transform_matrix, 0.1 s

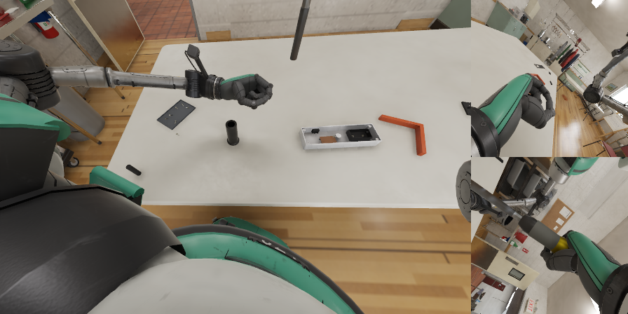R 443 122 513, 57 82 -7, -82 57 -5, 0, tips 36 65 102, 20 36 70, 6 35 70, -9 32 64, -22 31 61. L 431 108 213, -46 -88 -12, -88 47 -9, 0, tips 18 -41 107, 20 -50 108, 6 -45 63, -10 -43 57, -22 -42 51. Base. Head 26 54. Camera 124 32 501, 41 25 -88, 43 -90 -6
right matrix: 0.005 -0.821 0.571 0.443 -0.085 0.569 0.818 0.122 -0.996 -0.053 -0.067 0.513; gripper: 0.000; thumb: 0.036 0.065 0.102; index: 0.020 0.036 0.070; middle: 0.006 0.035 0.070; ring: -0.009 0.032 0.064; little: -0.022 0.031 0.061
left matrix: -0.132 -0.878 -0.460 0.431 -0.062 0.470 -0.880 0.108 0.989 -0.088 -0.116 0.213; gripper: 0.000; thumb: 0.018 -0.041 0.107; index: 0.020 -0.050 0.108; middle: 0.006 -0.045 0.063; ring: -0.010 -0.043 0.057; little: -0.022 -0.042 0.051
base: 0.000 0.000 0.000
head: 0.446 0.941

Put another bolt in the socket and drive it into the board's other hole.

right matrix: 0.002 -0.821 0.570 0.443 -0.090 0.568 0.818 0.122 -0.996 -0.053 -0.072 0.514; thumb: 0.034 0.073 0.097; index: 0.022 0.043 0.056; middle: 0.005 0.043 0.058; ring: -0.011 0.041 0.054; little: -0.023 0.039 0.050
left matrix: -0.223 -0.801 -0.556 0.436 -0.132 0.590 -0.797 0.122 0.966 -0.104 -0.237 0.206; thumb: 0.020 -0.056 0.097; index: 0.023 -0.037 0.098; middle: 0.006 -0.045 0.064; ring: -0.010 -0.043 0.056; little: -0.021 -0.042 0.052
